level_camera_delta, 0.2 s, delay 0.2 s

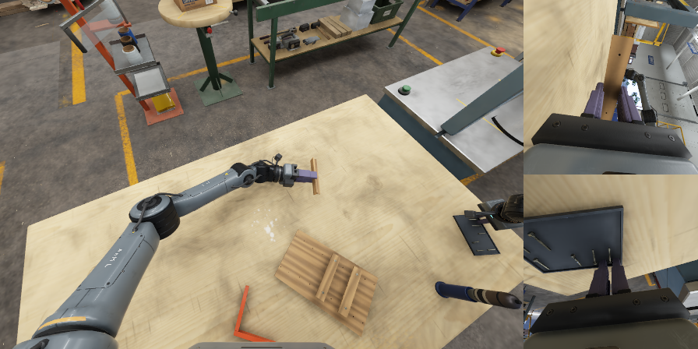R 862 692 143, 41 91 5, -14 1 99, 11. L 198 624 292, 99 13 -4, 13 -99 0, 28. Base. Head 0 64. Camera 712, 0 90 44, 100 0 0

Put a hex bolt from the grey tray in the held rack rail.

R500499501500500500489 L500500500500500500473 B500500500 E501500
